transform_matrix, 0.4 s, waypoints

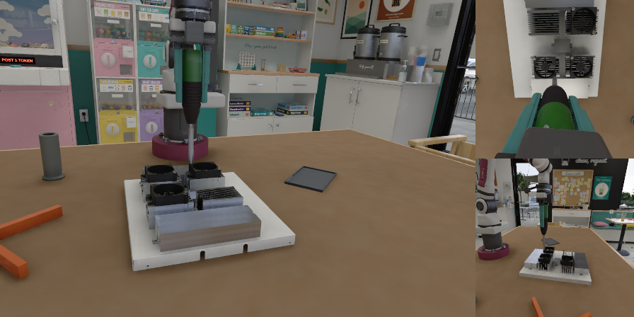R 324 -72 215, 0 0 -100, -20 -98 0, 37. Camera 949 -277 298, -85 43 -30, 43 90 5
matrix: 0.979 -0.202 -0.001 0.324 -0.202 -0.979 0.002 -0.072 -0.001 -0.002 -1.000 0.215; gripper: 0.037

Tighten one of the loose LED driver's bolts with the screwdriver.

matrix: 0.980 -0.201 0.002 0.324 -0.201 -0.980 -0.002 -0.073 0.003 0.002 -1.000 0.213; gripper: 0.027
